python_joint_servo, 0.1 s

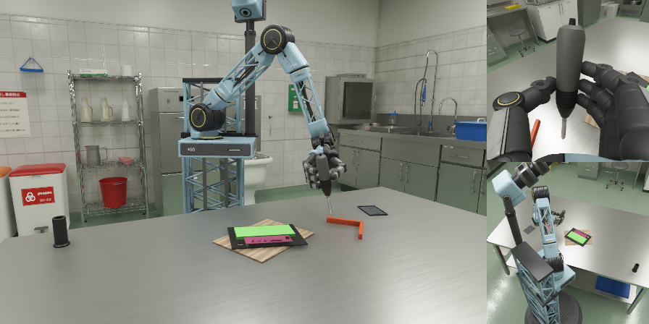R joints -61 45 6 115 -102 72 -101, 555 500 203, 95 -12 -30, -17 -97 -17, 31, tips 0 -28 175, 30 26 177, 0 26 177, -30 25 177. Torso joints 504. Base. Camera 1651 323 444, -98 -9 -17, -9 100 0
arm.servo_j([-1.068, 0.788, 0.110, 2.010, -1.772, 1.251, -1.763])
arm.gripper.move(0.031)
arm.move_thumb(0.000, -0.028, 0.175)
arm.move_index(0.030, 0.026, 0.177)
arm.move_middle(0.000, 0.026, 0.177)
arm.move_ring(-0.030, 0.025, 0.177)
torso.move(0.504)
base.move(0.000, 0.000, 0.000)

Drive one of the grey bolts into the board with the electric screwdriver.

arm.servo_j([-1.058, 0.838, 0.064, 2.000, -1.748, 1.362, -1.781])
arm.gripper.move(0.016)
arm.move_thumb(0.000, 0.000, 0.164)
arm.move_index(0.030, 0.011, 0.172)
arm.move_middle(0.000, 0.011, 0.173)
arm.move_ring(-0.030, 0.007, 0.170)
